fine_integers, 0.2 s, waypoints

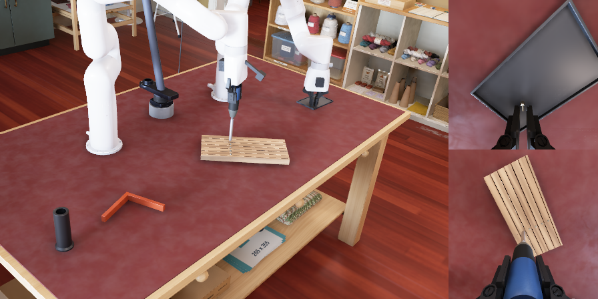R 363 4 212, 7 1 -100, 29 -96 1, 35. L 382 551 30, 4 -4 -100, 73 68 0, 9. Camera 1329 -1255 915, -53 68 -51, 76 65 8
36276,386,21154,-31030,-4668,-1150,3500,38221,55081,2969,12323,28358,-329,929

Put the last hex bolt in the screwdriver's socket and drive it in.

36183,309,20632,-30985,-4674,-1122,75,38136,55025,2732,12332,28370,-349,979
